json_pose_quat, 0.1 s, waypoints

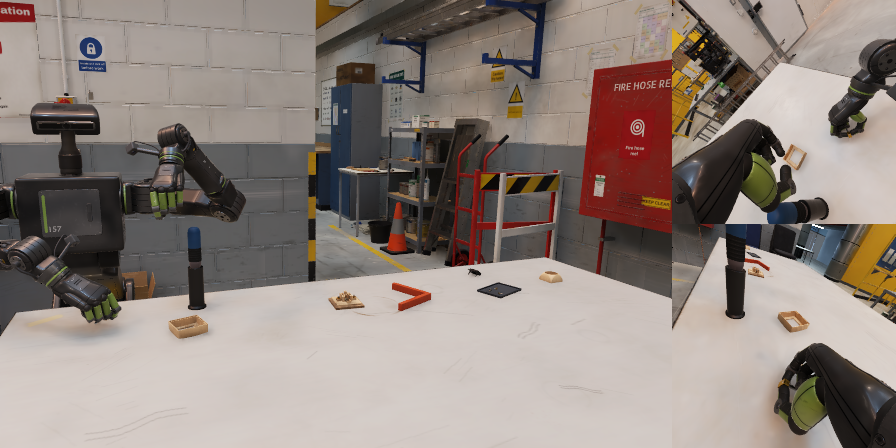R 545 115 15, -24 24 -94, 57 82 6, 0, tips 17 38 105, 19 57 107, 6 45 64, -10 42 57, -22 41 52. L 508 256 242, 0 0 -100, -97 26 0, 5, tips 18 -32 106, 18 -62 108, 7 -44 74, -10 -40 66, -21 -39 60. Base. Camera 1763 234 468, -92 35 -19, 35 94 1
{"right": {"position": [0.545, 0.115, 0.015], "rotation": [0.152, -0.293, -0.941, -0.078], "gripper": 0.000, "thumb": [0.017, 0.038, 0.105], "index": [0.019, 0.057, 0.107], "middle": [0.006, 0.045, 0.064], "ring": [-0.010, 0.042, 0.057], "little": [-0.022, 0.041, 0.052]}, "left": {"position": [0.508, 0.256, 0.242], "rotation": [0.000, -0.610, 0.792, 0.003], "gripper": 0.005, "thumb": [0.018, -0.032, 0.106], "index": [0.018, -0.062, 0.108], "middle": [0.007, -0.044, 0.074], "ring": [-0.010, -0.040, 0.066], "little": [-0.021, -0.039, 0.060]}, "base": [0.000, 0.000, 0.000]}

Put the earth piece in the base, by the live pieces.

{"right": {"position": [0.537, 0.113, 0.017], "rotation": [0.083, -0.284, -0.953, -0.064], "thumb": [0.018, 0.039, 0.104], "index": [0.019, 0.055, 0.106], "middle": [0.006, 0.045, 0.063], "ring": [-0.010, 0.042, 0.056], "little": [-0.021, 0.041, 0.052]}, "left": {"position": [0.508, 0.256, 0.241], "rotation": [0.000, -0.612, 0.791, -0.001]}}
